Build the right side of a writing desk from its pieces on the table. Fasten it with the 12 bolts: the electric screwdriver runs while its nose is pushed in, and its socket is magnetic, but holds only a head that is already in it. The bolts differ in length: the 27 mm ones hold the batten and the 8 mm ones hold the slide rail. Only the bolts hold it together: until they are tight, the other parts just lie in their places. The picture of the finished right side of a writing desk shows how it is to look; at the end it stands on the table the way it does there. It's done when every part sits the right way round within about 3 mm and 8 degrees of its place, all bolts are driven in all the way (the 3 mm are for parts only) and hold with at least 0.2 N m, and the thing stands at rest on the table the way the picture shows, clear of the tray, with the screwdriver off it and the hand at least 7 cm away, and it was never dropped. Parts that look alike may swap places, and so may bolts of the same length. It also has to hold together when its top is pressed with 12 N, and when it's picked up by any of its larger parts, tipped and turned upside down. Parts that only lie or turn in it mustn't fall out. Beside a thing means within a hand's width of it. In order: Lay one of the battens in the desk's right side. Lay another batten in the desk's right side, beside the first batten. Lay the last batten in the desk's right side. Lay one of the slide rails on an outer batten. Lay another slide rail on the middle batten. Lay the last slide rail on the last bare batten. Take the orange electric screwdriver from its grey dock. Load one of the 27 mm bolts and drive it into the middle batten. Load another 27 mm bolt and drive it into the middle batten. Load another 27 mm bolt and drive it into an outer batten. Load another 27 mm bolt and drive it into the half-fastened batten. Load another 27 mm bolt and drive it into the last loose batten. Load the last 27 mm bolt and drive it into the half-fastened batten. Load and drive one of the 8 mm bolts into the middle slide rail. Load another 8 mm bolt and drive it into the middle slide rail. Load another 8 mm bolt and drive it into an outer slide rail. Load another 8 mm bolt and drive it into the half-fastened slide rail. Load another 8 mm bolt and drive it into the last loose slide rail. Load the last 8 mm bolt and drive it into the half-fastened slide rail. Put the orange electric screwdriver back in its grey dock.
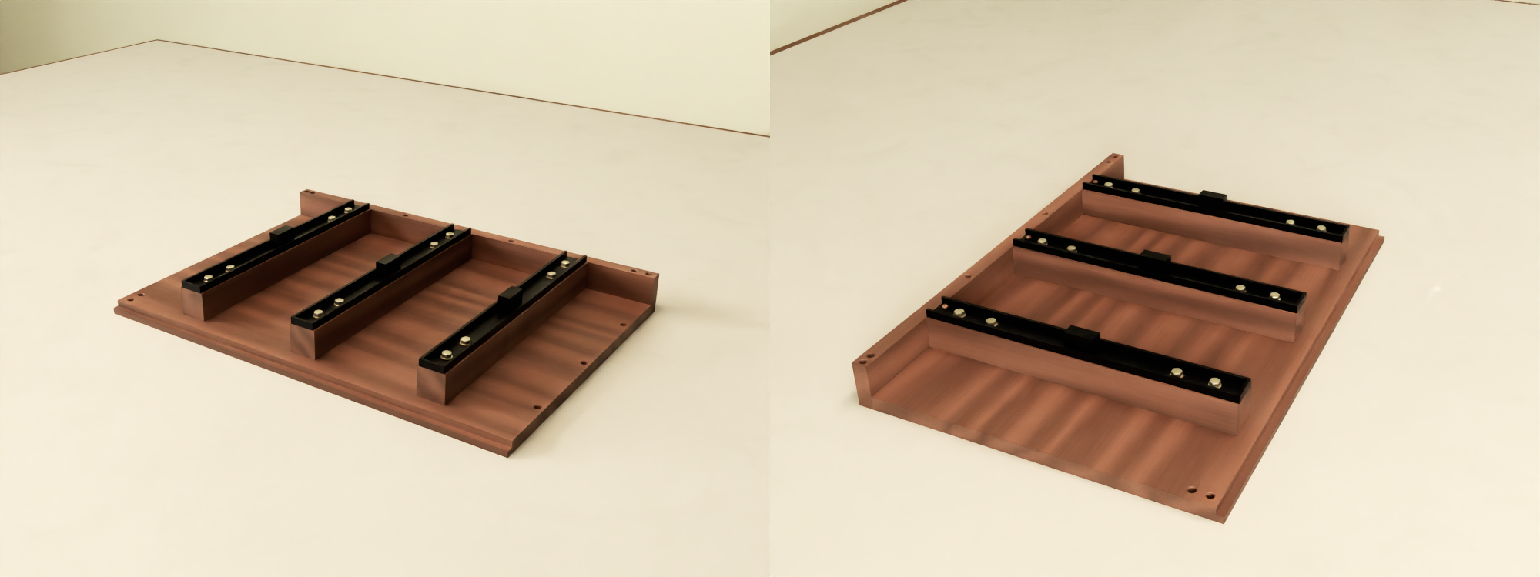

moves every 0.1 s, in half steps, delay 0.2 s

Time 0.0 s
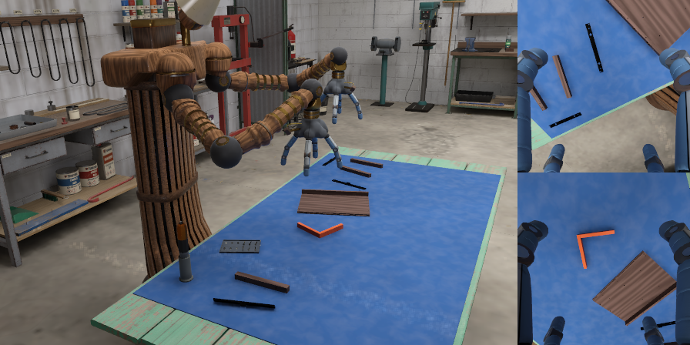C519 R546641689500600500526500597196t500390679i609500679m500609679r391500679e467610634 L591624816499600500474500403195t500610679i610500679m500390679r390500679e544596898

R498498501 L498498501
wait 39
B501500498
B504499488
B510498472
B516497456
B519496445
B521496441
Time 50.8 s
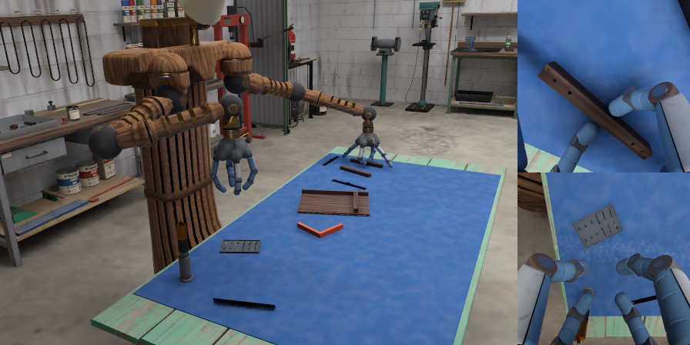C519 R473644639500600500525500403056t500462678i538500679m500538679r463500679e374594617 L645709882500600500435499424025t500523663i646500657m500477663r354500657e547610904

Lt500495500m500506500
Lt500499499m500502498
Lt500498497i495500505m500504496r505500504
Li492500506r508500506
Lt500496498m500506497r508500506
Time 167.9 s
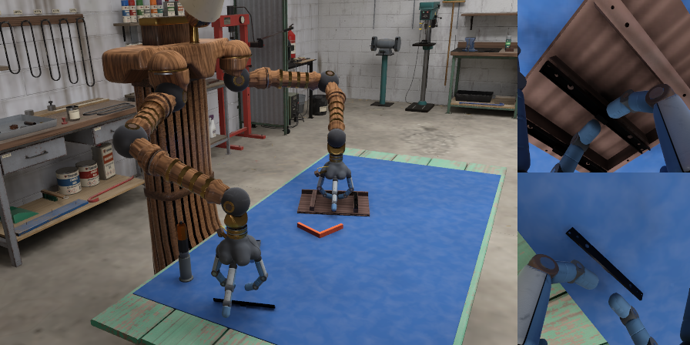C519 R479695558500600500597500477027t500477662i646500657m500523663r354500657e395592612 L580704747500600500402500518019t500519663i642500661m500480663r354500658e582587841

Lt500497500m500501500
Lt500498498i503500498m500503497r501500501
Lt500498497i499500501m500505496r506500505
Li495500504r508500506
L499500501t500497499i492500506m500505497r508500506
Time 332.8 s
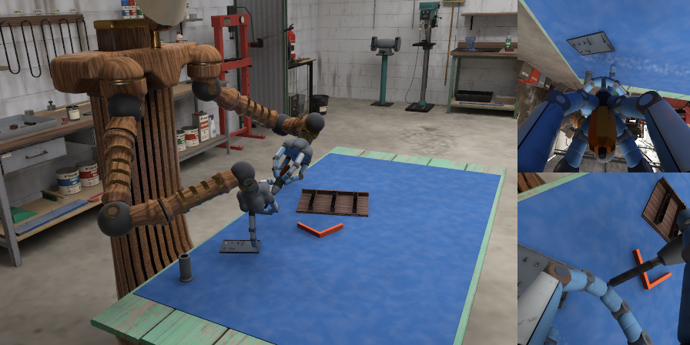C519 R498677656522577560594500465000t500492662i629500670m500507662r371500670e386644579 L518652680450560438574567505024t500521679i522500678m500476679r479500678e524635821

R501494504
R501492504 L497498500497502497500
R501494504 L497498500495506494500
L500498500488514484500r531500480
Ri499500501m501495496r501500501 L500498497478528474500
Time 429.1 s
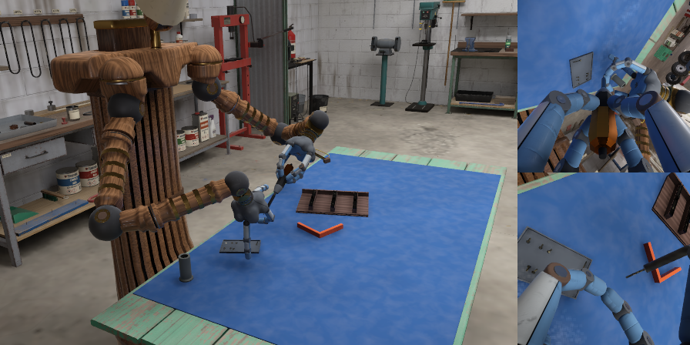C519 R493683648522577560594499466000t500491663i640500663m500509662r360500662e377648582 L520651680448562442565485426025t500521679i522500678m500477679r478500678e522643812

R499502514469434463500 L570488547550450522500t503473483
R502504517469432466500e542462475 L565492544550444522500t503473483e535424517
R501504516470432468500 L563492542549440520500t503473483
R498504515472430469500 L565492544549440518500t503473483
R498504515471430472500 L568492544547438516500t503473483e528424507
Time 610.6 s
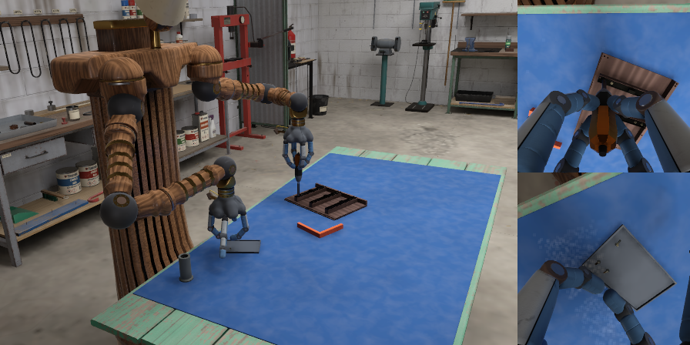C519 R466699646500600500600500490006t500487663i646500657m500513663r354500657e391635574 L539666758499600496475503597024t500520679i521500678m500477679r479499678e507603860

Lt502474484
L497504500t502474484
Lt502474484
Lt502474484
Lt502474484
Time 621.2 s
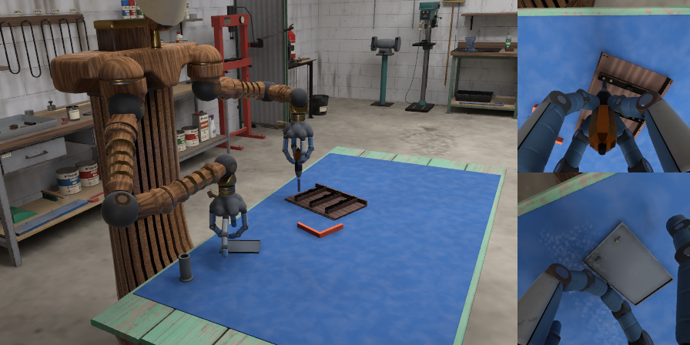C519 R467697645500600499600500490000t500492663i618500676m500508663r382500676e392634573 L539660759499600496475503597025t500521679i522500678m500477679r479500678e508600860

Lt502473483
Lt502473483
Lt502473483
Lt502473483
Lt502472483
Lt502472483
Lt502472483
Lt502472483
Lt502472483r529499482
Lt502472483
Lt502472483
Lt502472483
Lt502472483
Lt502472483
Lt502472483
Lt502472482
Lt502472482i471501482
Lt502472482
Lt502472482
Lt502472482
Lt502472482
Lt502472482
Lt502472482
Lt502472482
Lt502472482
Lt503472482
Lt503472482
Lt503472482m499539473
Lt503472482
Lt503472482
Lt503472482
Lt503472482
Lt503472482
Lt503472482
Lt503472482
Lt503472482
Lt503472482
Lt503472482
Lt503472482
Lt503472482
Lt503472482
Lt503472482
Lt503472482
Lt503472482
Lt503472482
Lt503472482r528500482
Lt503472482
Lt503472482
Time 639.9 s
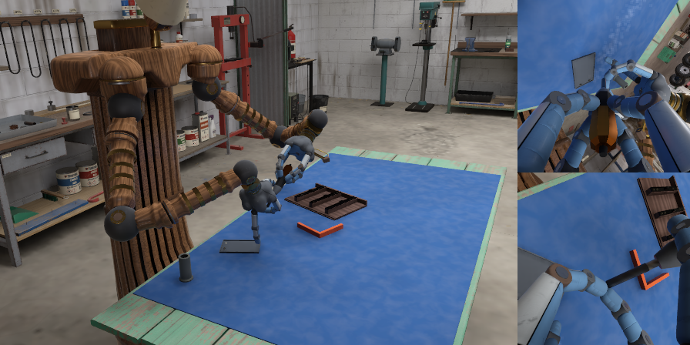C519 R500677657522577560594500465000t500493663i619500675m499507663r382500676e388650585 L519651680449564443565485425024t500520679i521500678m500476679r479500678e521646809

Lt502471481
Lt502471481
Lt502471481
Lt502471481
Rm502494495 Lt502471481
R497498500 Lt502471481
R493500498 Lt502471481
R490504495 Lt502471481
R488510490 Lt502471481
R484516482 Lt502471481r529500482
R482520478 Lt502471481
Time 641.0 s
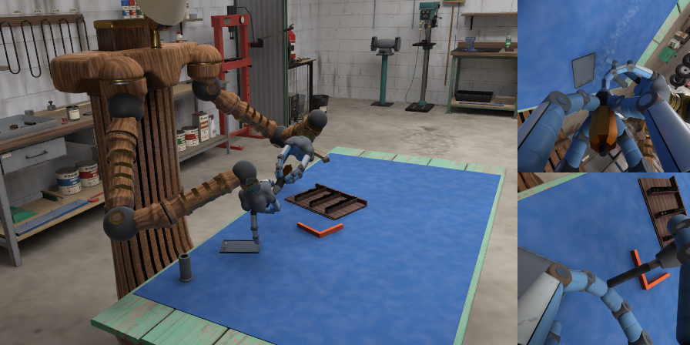C519 R499677657523577560594500465000t500493663i619500675m500507663r382500676e387651585 L519651680449565443565485425024t500521679i521500678m500476679r479500678e521646809

R482518481 Lt502471481
R486512488 Lt502471481
R492506494 Lt502471481
Lt502471481
Lt502471481
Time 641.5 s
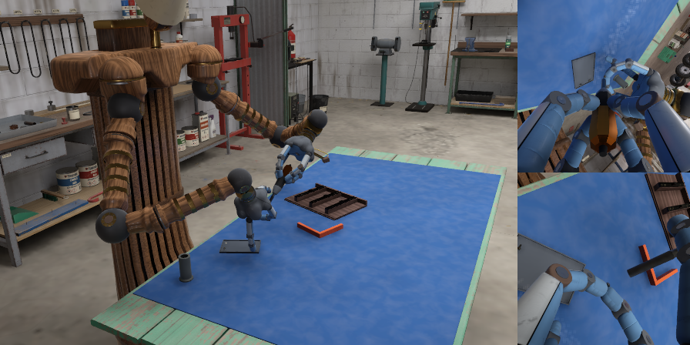C519 R496682652523576560594500465000t500493663i619500675m501507663r382500676e381653586 L519651680449565443565485425024t500520679i521500678m500476679r479500678e521646809

Lt502471481
Lt502471481
Lt502471481
Lt502471481
L499498501505492509500t502471481
L499498501513480518500t502471481
Rm500494495 L500498503526466531500t502471481e507490505
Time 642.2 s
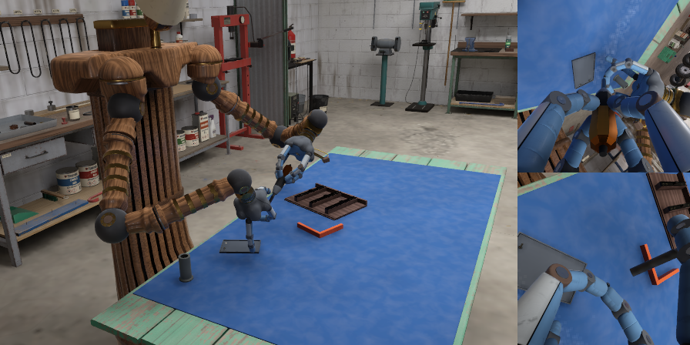C519 R495682651522577560594500465000t500493663i619500675m501507663r382500676e381653586 L519651680449565443565485425024t500520679i521500678m500476679r479500678e521646809

L500498503535456541500t502471481
L499498501539450545500t502471481
L499498501540448550500t502471481e505488506
L499498501540448550500t502471481
L500498503541450547500t502471481
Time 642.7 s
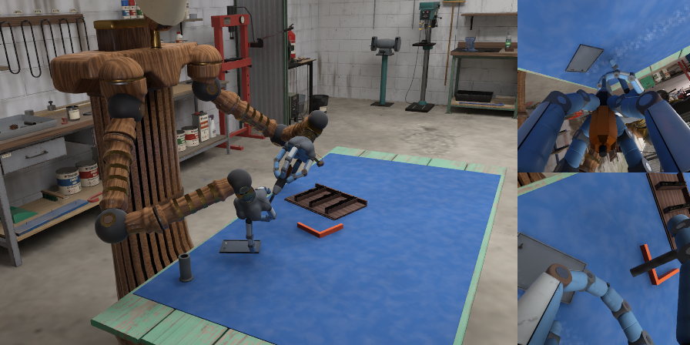C519 R495682651522577560594500465000t500493663i619500675m501507663r382500676e381653586 L519651680448563443585532458024t500521679i521500678m500476679r479500678e521645810

L499498501531462537500t502471481
L499498501520474525500t502471481
L497498500511486512500t502471481
L499498501504496504500t502471481
Lt502471481
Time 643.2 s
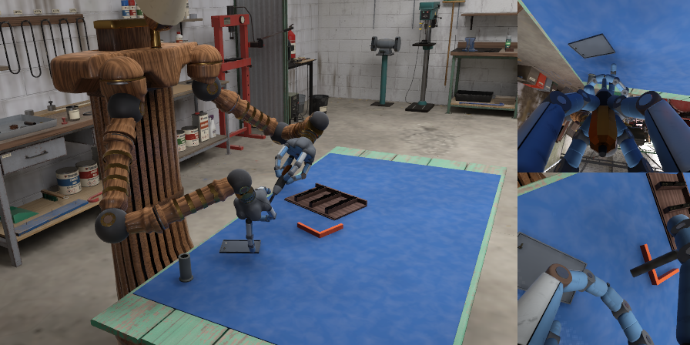C519 R495682651522577560594500465000t500493663i619500675m501507663r382500676e381653586 L520652680447562442575566502024t500521679i521500678m500476679r479500678e522643812

Lt502471481
L497496500t502471481
Lt502471481
Lt502471481
Rt500502498 Lt502471481
Lt502471481
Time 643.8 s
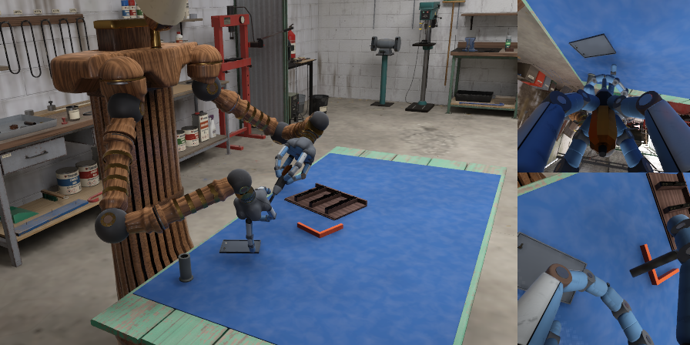C519 R495682651522577560594500465000t500493663i619500675m501507663r382500676e381653586 L520652680447562442574567505024t500521679i521500678m500476679r479500678e522643812

Lt502471481
Lt502471481r529499482
Lt502471481
Rm500494495 Lt502471481
Lt502471481
Lt502471481
Lt502471481
Lt502471481
Lt502471481
Lt502471481
Rt500502499 Lt502471481
Lt502471481
Lt502471481
Lt502471481
Lt502471481r529500482
Lt502471481
R501494504 Lt502471481
R505488512 Lt502471481
R508486517 Lt502471481
R508486517 Lt502471481
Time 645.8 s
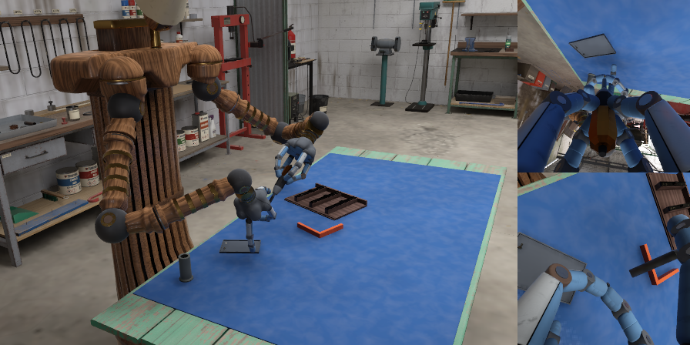C519 R495682651522577560594500465000t500493663i619500675m500507663r382500676e381652586 L520652680447562442574567505024t500521679i521500678m500476679r479500678e522643812

R509486516 Lt502471481
R509488513 Lt502471481
R505492509 Lt502471481
Rm499493494 Lt502471481
Lt502471481
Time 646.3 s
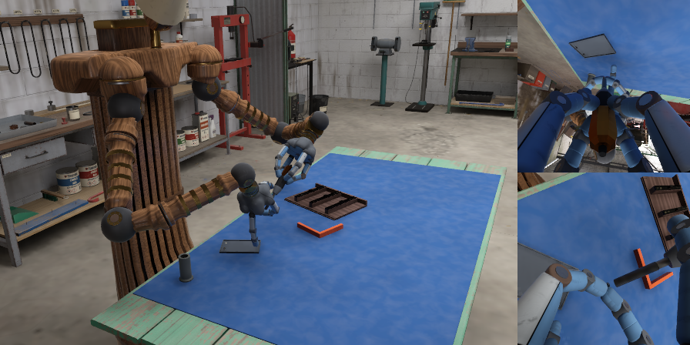C519 R499679656522577560594500465000t500493663i619500675m501507663r382500676e386652586 L520652680447562442574567505024t500521679i521500678m500476679r479500678e522643812

R497498500 Lt502471481
Lt502471481
Lt502471481
Lt502471481
R499498501 Lt502471481
R501496501 Lt502471481
R506494503 Lt502471481
R504492502 Lt502471481
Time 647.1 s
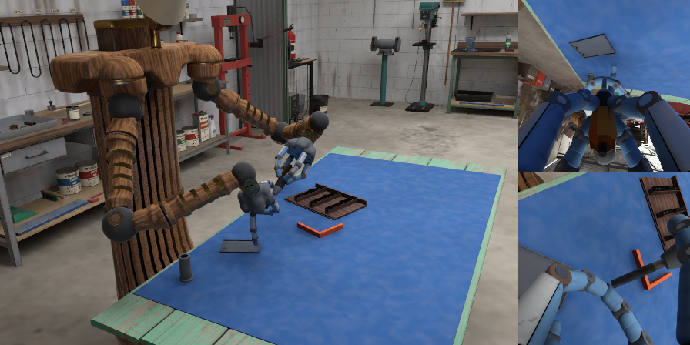C519 R499678656522577560594500465000t500493663i619500675m500507663r382500676e386652586 L520652680447562442574567505024t500521679i521500678m500476679r479500678e522643812

R501494501 L499498501499500499500t502471481
R501496501 L499498501496504496500t502471481e503496500
L499496501491512490500t502471481
R499496501 L497496500481524479500t502471481
R497498503 L497498500473534471500t502471481
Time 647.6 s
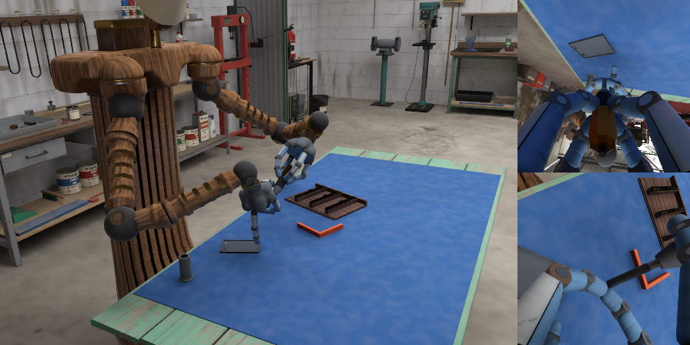C519 R500677657522577560594500465000t500493663i619500675m500507663r382500676e388651585 L520652680447562442575566504024t500521679i521500678m500476679r479500678e522642812

L497498500469538466500t502472481e500506492
Rm501493494 L497498500467540465500t502472481
L497496500469540463500t502472481
R500498503 L499496501477530472500t502472482
L499496501500500500500t502472482
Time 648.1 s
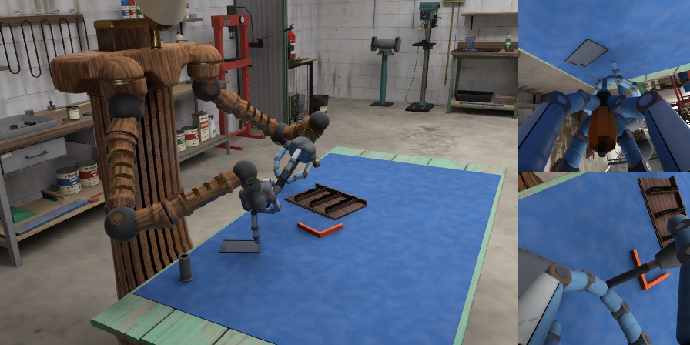C519 R500677657522577560594500465000t500492663i619500675m499507663r382500676e388651585 L520651680447563443585539464024t500520679i521500678m500476679r479500678e522644811

R499498501 L499498501520472525500t502472482e503492506
L497498503531460537500t502472482
L497498503526466531500t502472482
L497498500504494504500t502472482
L497496497481524479500t502472482
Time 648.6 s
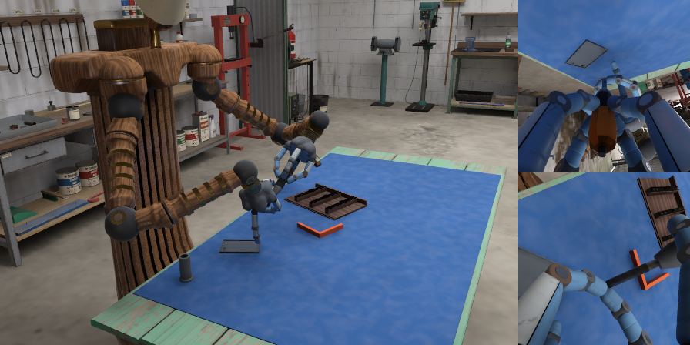C519 R500677657522577560594500465000t500492663i619500675m500507663r382500676e388651585 L520651680447563443585540465024t500520679i521500678m500476679r479499678e522643811

L499496499470538468500t502472482e503502489
L499498501466542463500t502472482
L497498503468542462500t502472482
L496496501469540463500t502472482
R499500501 L496496501467540465500t502472482e500502494
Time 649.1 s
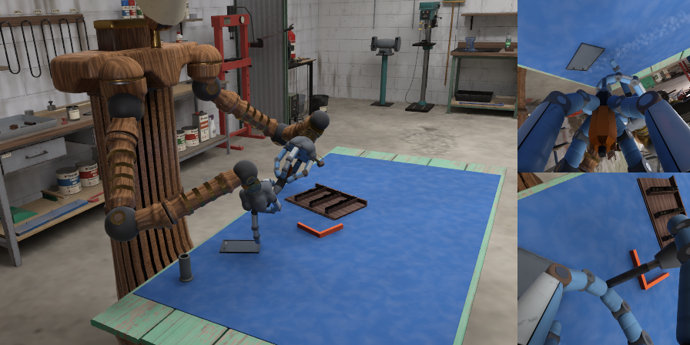C519 R500677657522577560594500465000t500492663i619500675m500507663r382500676e388651585 L520651680447563444583524449024t500520679i521500678m500476679r479499678e522644810

L496496501472534469500t502472482
Rt500504497m500497498 L499496501484518482500t502472482
R499498501 L499498501496506496500t502472482
Lt502472482
Lt502472482
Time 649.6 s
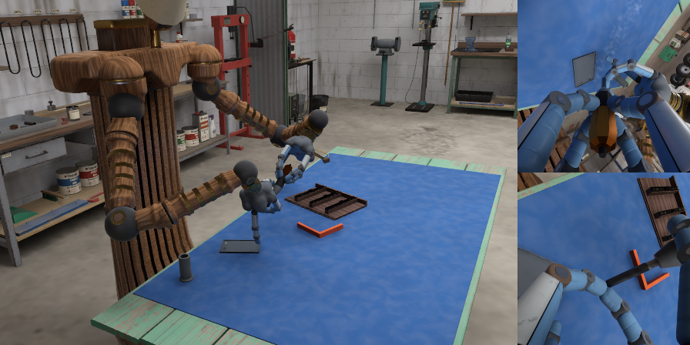C519 R500677657522577560594500465000t500492663i619500675m500506661r382500676e388651586 L519651680448564444564486424024t500520679i521500678m500476679r479499678e521646809

Lt502472482
Lt502472482
Lt502472482
Lt502472482
Lt502472482
R499500499 Lt502472482
R496502498 Lt502472482
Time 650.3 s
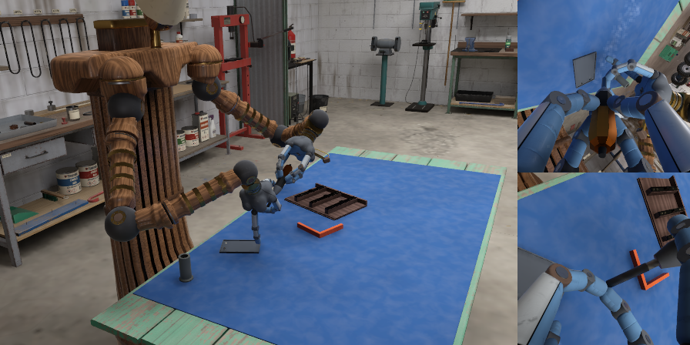C519 R500677657522577560594500465000t500493663i619500675m500506661r382500676e388651586 L520651680448565444564486424024t500520679i521500678m500476679r479499678e521646809

R492506497e496498496 Lt502472482
R489512491 Lt502472482
R482516481 Lt502472482
R478518476 Lt502472482
R481514479 Lt502472482
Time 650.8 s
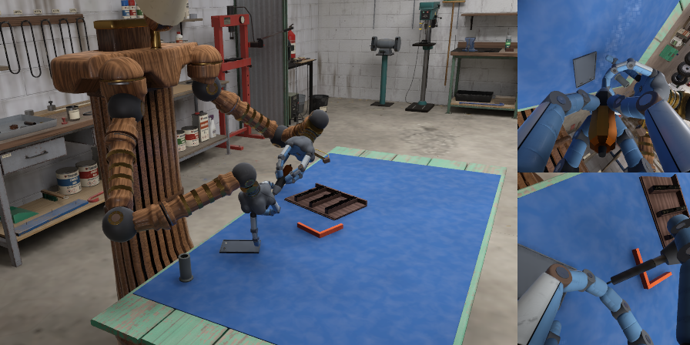C519 R499679655523577560594500465000t500493663i619500675m500506661r382500676e387651585 L519651680447565445563486424024t500520679i521500678m500476679r479499678e521646808

R486510485 Lt502472482
Lt502472482
Lt502472482
Lt502472482
Lt502472482r530500481
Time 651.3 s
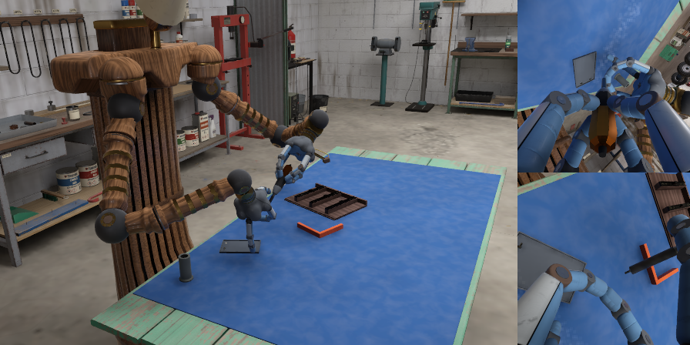C519 R496682651523576560594500465000t500493663i619500675m500506661r382500676e381653586 L519651680447565445564486424024t500520679i521500678m500476679r479499678e521646808

Lt502472482m499538474
Lt502472482
Lt502472482
Lt502472482
Lt502472482
Lt502472482
Lt502472482
Lt502472482i472500482
Lt502472482
Lt502472482
R497498500 L499496501t502472482
R490496493t500501498i504500498m500499498r496500498 L505490506t502472482
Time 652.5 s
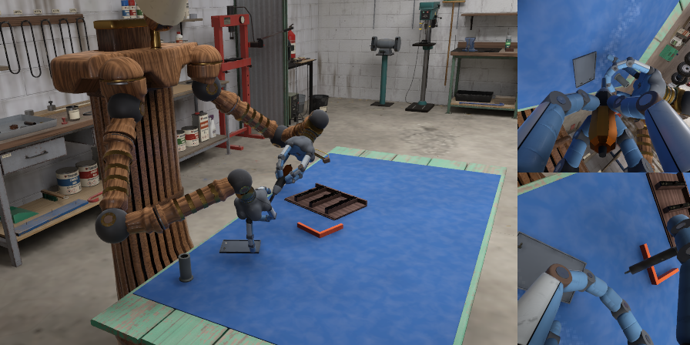C519 R496682651522577560594500465000t500493663i619500675m500506661r382500676e381652586 L519651680447565445563486424024t500520679i521500678m500476679r479499678e521646808

R478492482t500501499i514500492m500500499r486500492 L514484512t502472482
R457494477487496501500t500495500i522500486m500506501r478500486 L529476528506494503500t502472482
R437500476473490503500t500494501i517500489m500506502r480500487 L544468544511488506500t502473482e517464525
R427508489460486507500i513500490r485500489 L548470564524476511500t502473482
R422518507451482509500t500498500i508500493m500503501e514442457 L546480580539462519500t502472482
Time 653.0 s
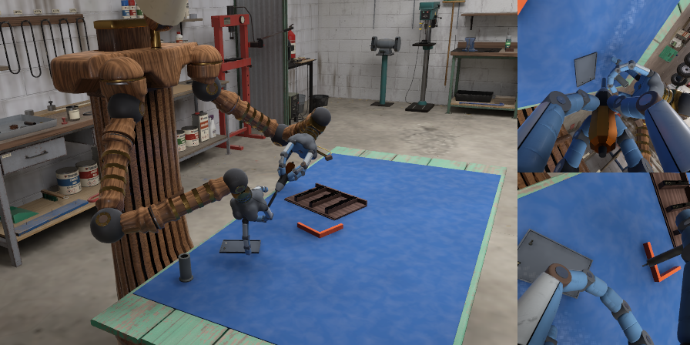C519 R492681648522577559594500465000t500493662i627500671m500507661r373500671e377651585 L522649682448565445564487424024t500520679i521500678m500476679r479499678e523644810

R422524512447480513500 L539488587547452522500t502472483i472501483
R420526508446480515500i503500498 L536492586549448520500t502473483e505440558
R430534504453480514500 L533494586547446519500t502473483
R443544503461484514500 L533494589546444517500t502472482
R462546503474490510500 L533496592545442513500t502472482e492440559
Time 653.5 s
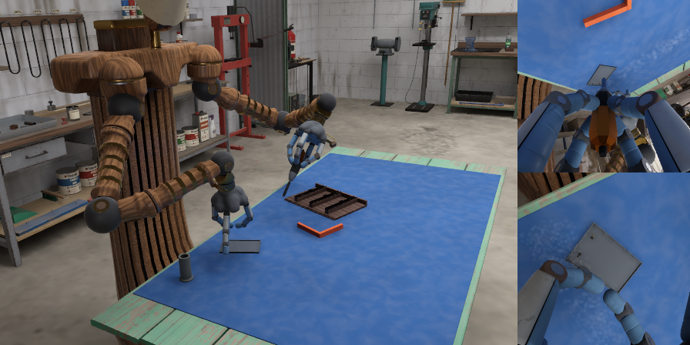C519 R472687646509597524598495481006t500487663i645500658m500513663r355500658e379637574 L535644702455575451585519451024t500520679i521500678m500476679r479499678e524630825

R482540501488494505500 L533494595543440512500t502472482
R493526501 L534492593541438512500t502472482
L536492589538436509500t502472482e485442549
L536496586537436507500t502472482
L535498585535434506500t502472482
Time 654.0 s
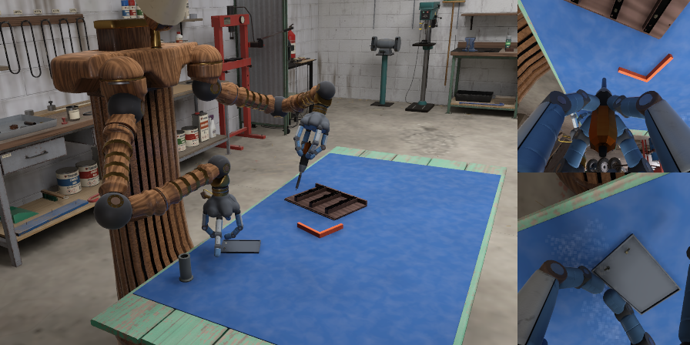C519 R461698646500600500600500493006t500487663i646500657m500513663r354500658e386635573 L547644730469588465588540524024t500520679i521500678m500476679r479500678e520615841

L536496584532432503500t502472483m500538474e480450537
L538494582531432501500t502472483
L536494584528432498500t502472482e480454532
L533494583526430495500t502472482
L532490582524428494500t502472482
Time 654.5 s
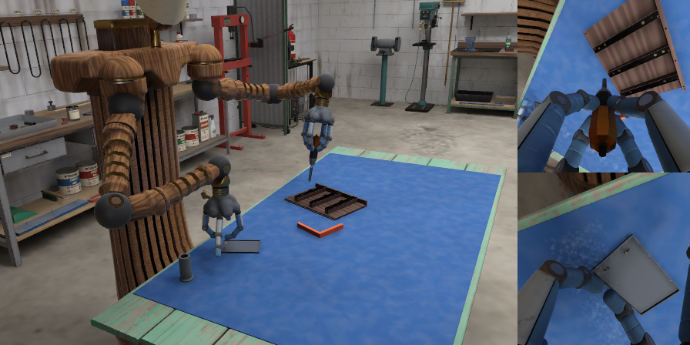C519 R461698646500600500600500493006t500487663i646500657m500513663r354500658e386635574 L558644755483596479550526583024t500520679i521500678m500476679r479499678e514601854

L531490581521430494500t502472482e478462526
L527508568517440492500t502472482
L522530553513452491500t502472482
R499500499 L511538533507472493500t502472482
L499534514503490497500t502472482
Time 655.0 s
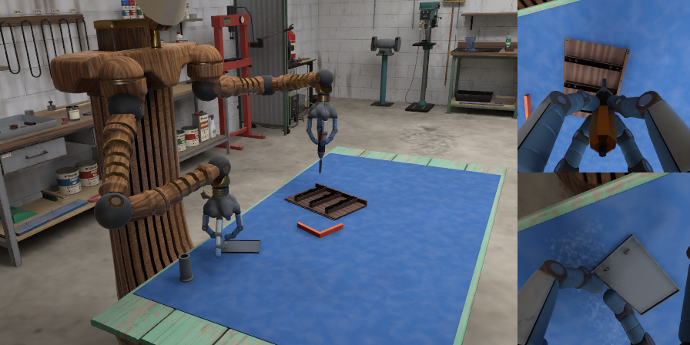C519 R461698646500600500600500493006t500487663i646500657m500513663r354500658e387635574 L568645778497600494488506599024t500520679i521500678m500476679r479499678e506593862

L496518501t502472482
L496504498t502472482
Lt502473482
Lt502473482
Lt502473482
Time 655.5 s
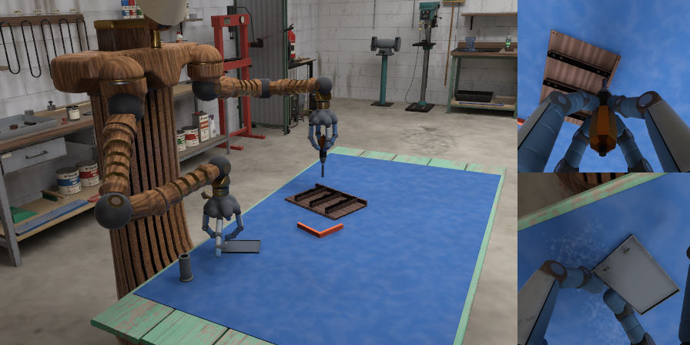C519 R461699646500600500600500493006t500487663i646500657m500513663r354500658e386635573 L570653783500600497475503597024t500520679i521500678m500476679r479499678e503597864

Lt502473483
Lt502473483
Lt502473483
Lt502473483
Lt502473483
Lt502473483
Lt502473483
Lt502473483
Lt502473483
Lt502473483
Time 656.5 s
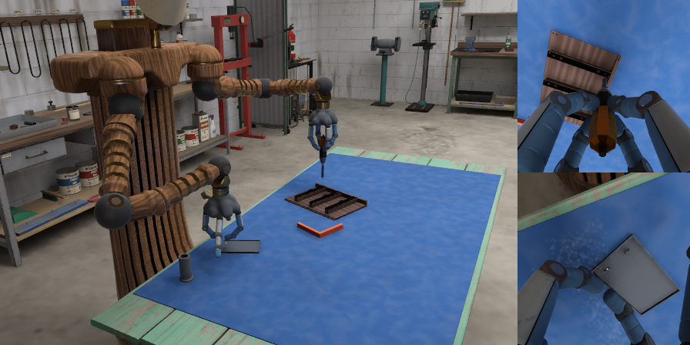C519 R461699646500600500600500493006t500487663i646500657m500513663r354500658e386635573 L570653782500600497475503597024t500520679i521500678m500476679r479499678e503597864

Lt502473483
Lt502473483
Lt502473483
Lt502473483
Lt502473483
Lt502473483i472500483
L497508500t502473483
L497522500t502473483e503508497
L497532500t502473483
L496536501t502473483
L497530500t502473483r530501481
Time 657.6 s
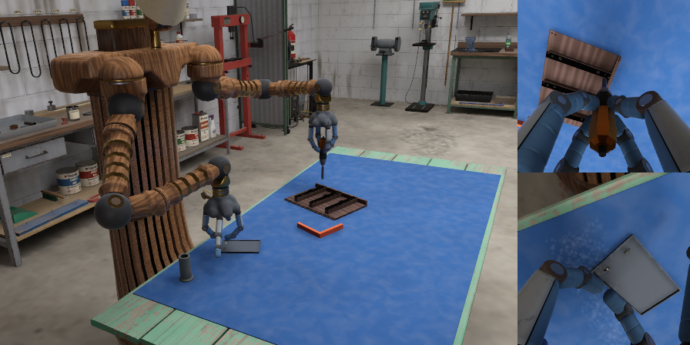C519 R461699646500600500600500493006t500487663i646500657m500513663r354500658e387636573 L570656782500600497475503597024t500520679i521500678m500476679r479499678e503598864

L497520500t502473483m499539473
Lt502473483
L497498500t502473483
Lt502473483r530500481
Lt502473483
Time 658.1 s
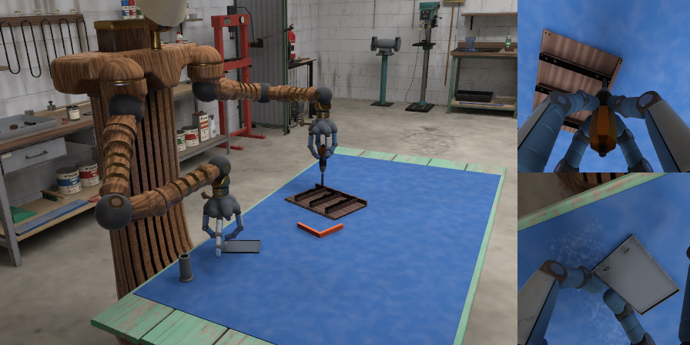C519 R461698646500600500600500493006t500487663i646500657m500513663r354500658e387636573 L570664783500600497475503597024t500520679i521500678m500476679r479500678e502602864

Lt502473483
Lt502473483
Lt502473483
L497496500t502473483
Lt502473483i472501483
L499498501t502473483
L500500500t502473483
L499500499t502473483
L499500499t502473483
L497500500t502473483
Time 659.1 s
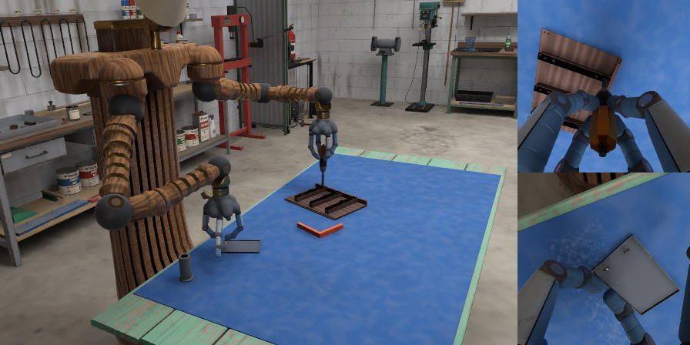C519 R461699646500600500600500493006t500487663i646500657m500513663r354500658e387636573 L570664783500600497475503597024t500520679i521500678m499476679r479500678e502603864

Lt502473483
Lt502473483m500539473
L497496500t502473483
Lt502473483
Lt502473483
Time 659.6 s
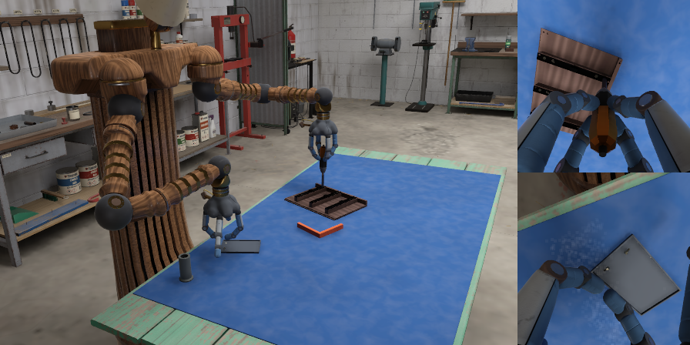C519 R461699646500600500600500493006t500487663i646500657m500513663r354500658e387636573 L570665783500600497475503597024t500520679i521500678m500476679r479500678e502603863

Lt502473483
Lt502473483
Lt502473483
L496496498t502473483
Lt502473483
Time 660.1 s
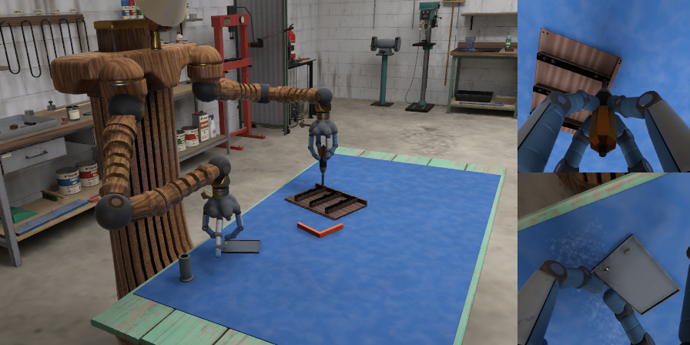C519 R461699646500600500600500493006t500487663i646500657m500513663r354500658e387636573 L570665783500600497475503597024t500520679i521500678m500476679r479499678e502603864

L496496498t502473483
L496496498t502473483
Lt502473483
Lt502473483
Lt502473483
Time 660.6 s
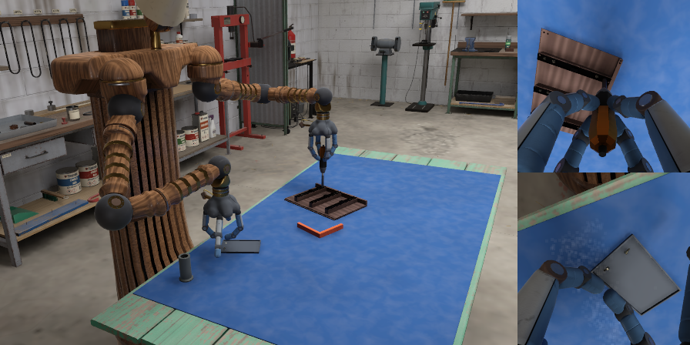C519 R461699646500600500600500493006t500487663i646500657m500513663r354500658e387636573 L570665783500600497475503597024t500520679i521500678m500476679r479499678e502603864

Lt502473483
Lt502473483
L497498500t502473483
L497502500t502473483
Lt502473483
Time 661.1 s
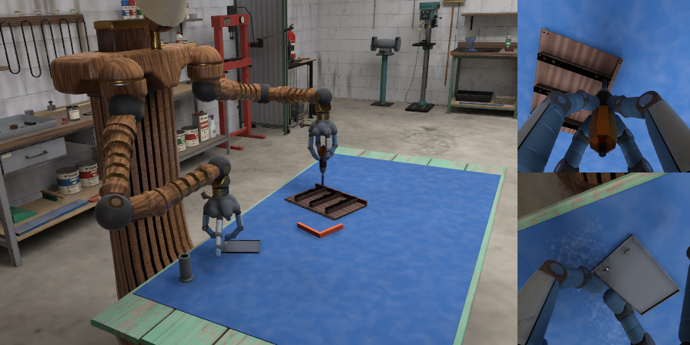C519 R461699646500600500600500493006t500487663i646500657m500513663r354500658e387636573 L570665783500600497475503597024t500520679i521500678m500476679r479499678e502603864

Lt502473483
Lt502473483
Lt502473483
Lt502473483
L496504498t502473483e502518493
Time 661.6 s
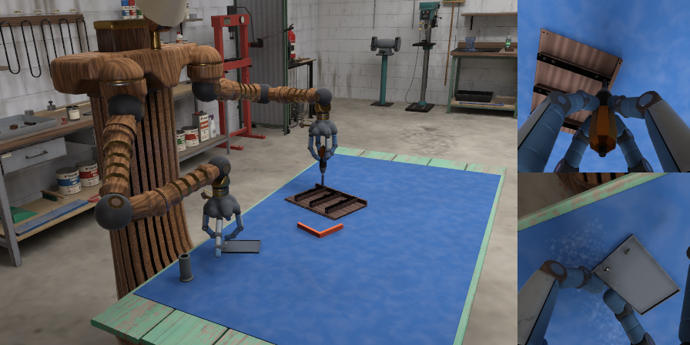C519 R461699646500600500600500493006t500487663i646500657m500513663r354500658e387636573 L570665783500600497475503597024t500520679i521500678m500476679r479499678e502603864

Lt502473483
Lt502473483
L499504499t502473483
L499504499t502473483
Lt502473483
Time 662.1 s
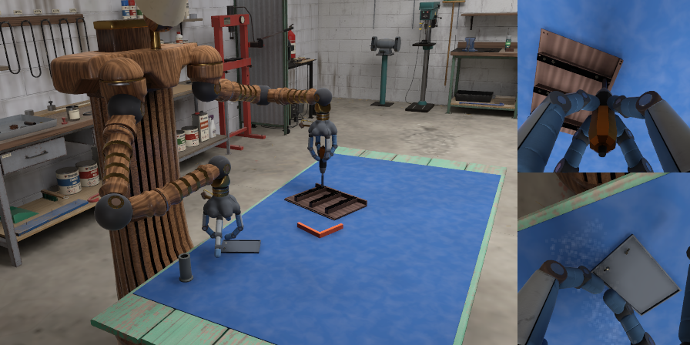C519 R461699646500600500600500493006t500487663i646500657m500513663r354500658e387636573 L570666783500600497475503597024t500520679i521500678m500476679r479499678e501605863

L497504500t502473483
Lt502473483
L499504499t502473483
L499504499t502473483
Lt502473483
